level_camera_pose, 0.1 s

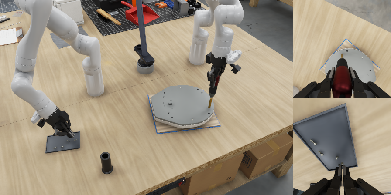R -346 937 790, 42 91 -5, 10 1 99, 2. L 304 759 947, 1 100 -1, -65 0 -76, 34. Camera 1741, 0 67 74, 100 0 0
R414734448542591495510501599002 L576690487501600499435500424034

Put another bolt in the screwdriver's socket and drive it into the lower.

R416728448543590497499504600000 L576690487501600499435500424020
